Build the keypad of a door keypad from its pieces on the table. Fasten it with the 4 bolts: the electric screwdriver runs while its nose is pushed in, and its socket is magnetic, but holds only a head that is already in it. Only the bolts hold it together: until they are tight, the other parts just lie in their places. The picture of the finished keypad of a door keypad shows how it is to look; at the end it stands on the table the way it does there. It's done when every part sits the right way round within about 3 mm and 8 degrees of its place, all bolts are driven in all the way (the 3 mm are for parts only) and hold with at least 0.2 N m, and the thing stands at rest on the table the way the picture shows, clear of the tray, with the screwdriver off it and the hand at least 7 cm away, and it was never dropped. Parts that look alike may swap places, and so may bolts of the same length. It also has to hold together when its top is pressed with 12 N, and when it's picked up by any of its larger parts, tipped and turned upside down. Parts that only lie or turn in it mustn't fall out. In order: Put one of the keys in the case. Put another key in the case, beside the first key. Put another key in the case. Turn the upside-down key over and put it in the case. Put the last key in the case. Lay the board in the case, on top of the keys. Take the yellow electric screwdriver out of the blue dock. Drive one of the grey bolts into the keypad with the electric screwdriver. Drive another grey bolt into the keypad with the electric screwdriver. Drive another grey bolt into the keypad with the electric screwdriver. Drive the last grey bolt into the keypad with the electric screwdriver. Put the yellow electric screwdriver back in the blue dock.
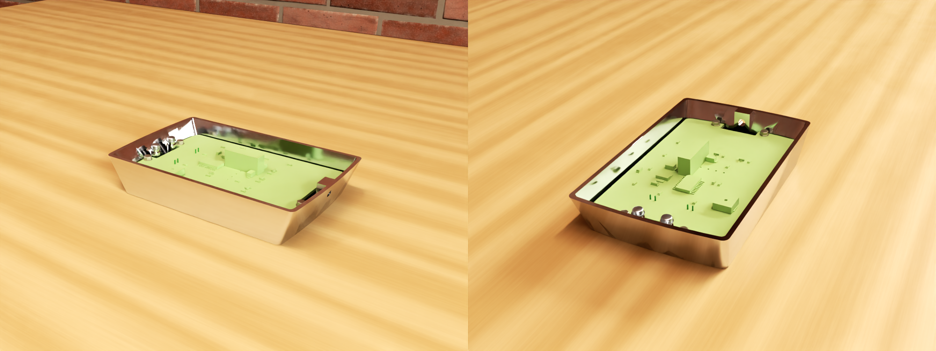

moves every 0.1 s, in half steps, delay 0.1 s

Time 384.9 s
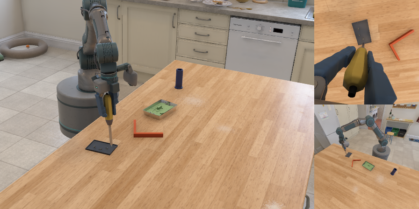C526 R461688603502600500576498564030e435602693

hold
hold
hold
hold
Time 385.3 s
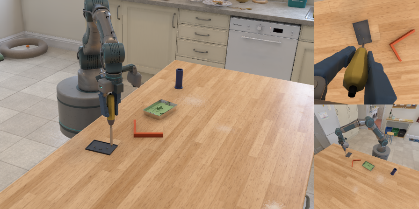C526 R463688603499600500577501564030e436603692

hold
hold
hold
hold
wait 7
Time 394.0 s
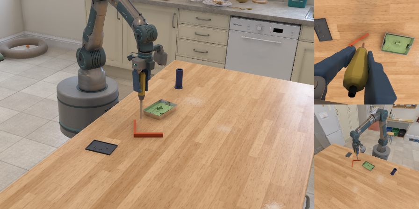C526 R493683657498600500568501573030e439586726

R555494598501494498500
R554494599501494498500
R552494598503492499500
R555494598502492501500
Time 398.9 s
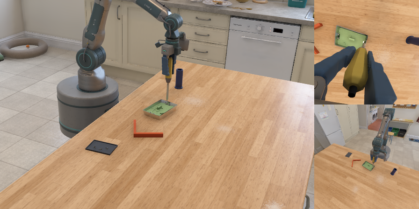C526 R523684709499600501558500582030e443583744

R493500503
R489504507
R485510509
R486512508
R491512504
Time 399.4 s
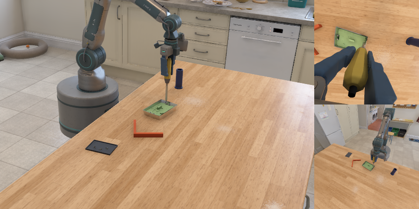C526 R521686710499600501558500582030e442583744

R497506501
R499504502
hold
R498500503
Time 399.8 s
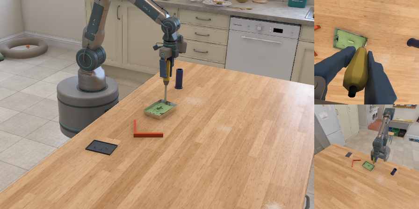C526 R520689711499600501558500582030e442583744

R496500502
R497500501
R498500499
hold
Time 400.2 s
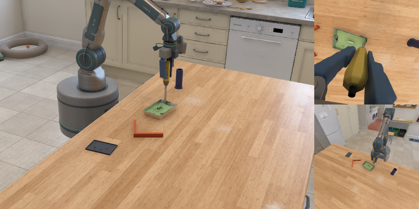C526 R520689711499600501558500582030e442583744

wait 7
R497498501
R500494500
R499494502
R499496502
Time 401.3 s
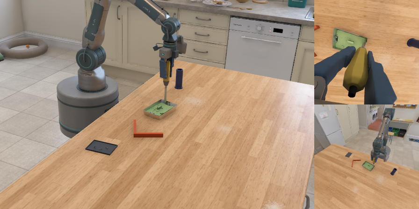C526 R520689711499600501558500582030e442583744

R496498502
R496498502
R494498501
R496498500
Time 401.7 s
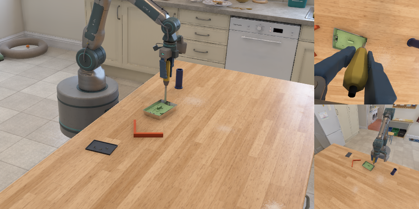C526 R520689711499600501558500582030e442583744

R498498496
R499498497
R501496498
R502496504
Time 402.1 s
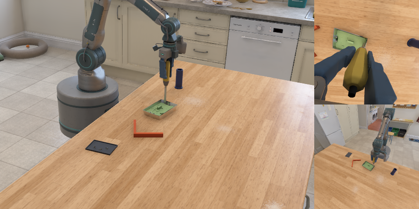C526 R520689711499600501558500582030e442583744

hold
R500498504
R496498502
R493496503
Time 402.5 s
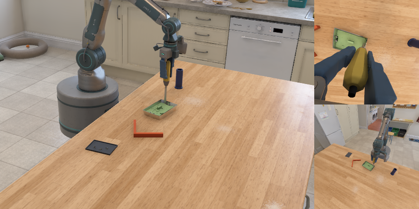C526 R520689711498600500558501582030e443583744

R494496499
hold
hold
R502496501
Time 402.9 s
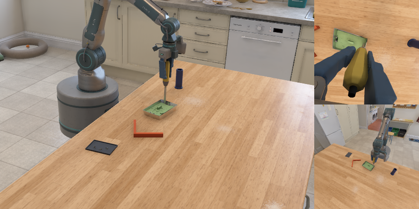C526 R520690711499600501558500582030e442583744

hold
hold
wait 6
R499498502
R499500502
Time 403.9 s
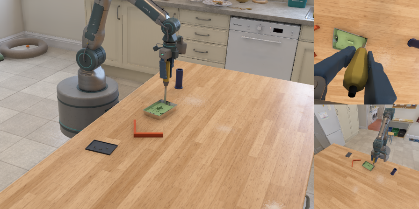C526 R520690711499600501558500582030e442583744

hold
R499498502
R500498500
hold
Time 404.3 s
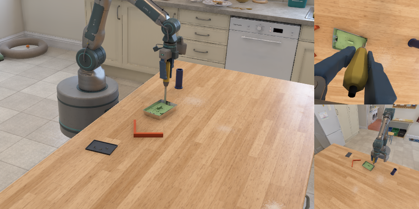C526 R520690711499600501558500582030e443583744

R498500499
R499500502
R499496502
hold
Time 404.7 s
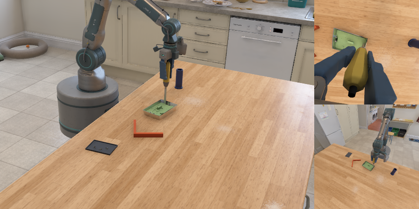C526 R520691711498600501558500582030e443583744

hold
hold
hold
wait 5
R497500501
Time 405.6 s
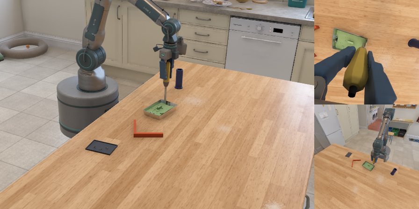C526 R520691711498600501558500582030e443583744

R497504501
R497506501
hold
hold
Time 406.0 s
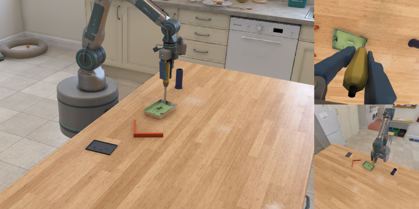C526 R520691711499600501558500582030e443583744

R499504502
hold
R497506501
R498504499
